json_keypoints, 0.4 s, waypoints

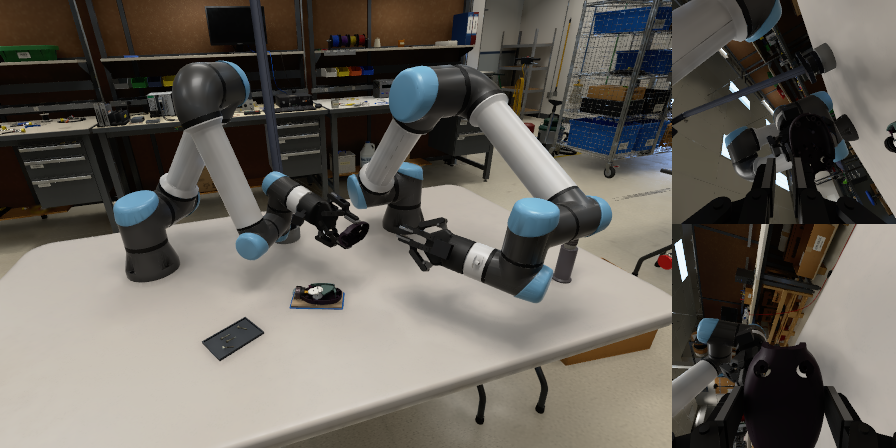R 371 107 177, 82 51 -25, -12 -28 -95, 64. L 462 224 188, -84 -53 7, 19 -43 -88, 14. Camera 1144 -149 581, -87 25 -43, 30 95 -4
{"right": {"points": [272.2, 45.8, 206.8, 375.9, 118.7, 216.6, 366.2, 95.2, 136.9]}, "left": {"points": [563.2, 288.0, 179.6, 465.3, 217.0, 173.4, 458.7, 231.5, 203.4]}}

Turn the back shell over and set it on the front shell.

{"right": {"points": [286.6, 38.0, 224.7, 395.2, 87.9, 185.9, 355.7, 71.4, 125.2]}, "left": {"points": [582.4, 305.6, 233.4, 486.9, 249.9, 183.8, 471.0, 263.9, 210.4]}}
